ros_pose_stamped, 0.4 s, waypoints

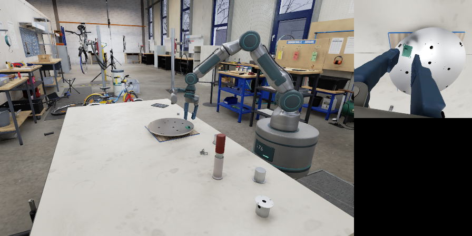R 535 -308 104, 12 3 -99, 97 -23 11, 33. Base. Camera 1074 786 530, -37 -87 -33, -92 39 1
pose: {position: {x: 0.5353, y: -0.3079, z: 0.1041}, orientation: {x: 0.783, y: 0.619, z: 0.057, w: 0.028}}
gripper: {position: 0.0326}
base: {forward: 0.0000, left: 0.0000, turn_left: 0.000}

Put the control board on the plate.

pose: {position: {x: 0.5410, y: -0.3056, z: 0.0457}, orientation: {x: 0.777, y: 0.628, z: 0.019, w: 0.027}}
